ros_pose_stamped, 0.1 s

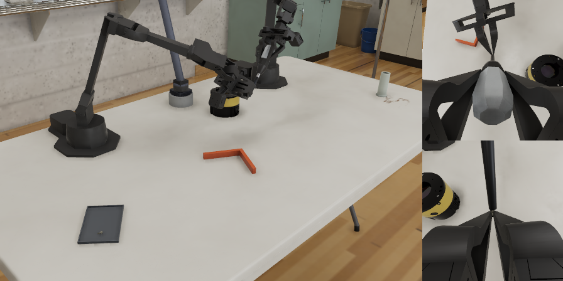R 364 -20 136, -2 67 -74, 100 4 1, 2. L 358 83 255, 4 -59 -81, -96 19 -19, 33. Camera 1310 -1138 703, -63 63 -45, 70 71 2
right_pose: {position: {x: 0.3636, y: -0.0196, z: 0.1362}, orientation: {x: -0.647, y: -0.673, z: -0.252, w: 0.256}}
right_gripper: {position: 0.0019}
left_pose: {position: {x: 0.3579, y: 0.0830, z: 0.2546}, orientation: {x: 0.580, y: -0.754, z: 0.258, w: 0.171}}
left_gripper: {position: 0.0331}

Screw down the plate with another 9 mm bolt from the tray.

right_pose: {position: {x: 0.3635, y: -0.0196, z: 0.1362}, orientation: {x: -0.647, y: -0.673, z: -0.252, w: 0.256}}
right_gripper: {position: 0.0000}
left_pose: {position: {x: 0.3581, y: 0.0831, z: 0.2545}, orientation: {x: 0.670, y: -0.675, z: 0.235, w: 0.201}}
left_gripper: {position: 0.0287}
